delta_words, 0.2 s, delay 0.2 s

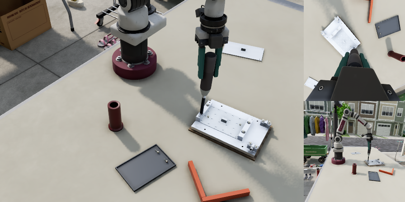R 167 618 767, 2 99 -14, -98 0 -19, 33. Camera 821, 1 69 72, 100 -1 0

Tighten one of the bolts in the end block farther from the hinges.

R down 7 near 1 tipaway 0 close 32
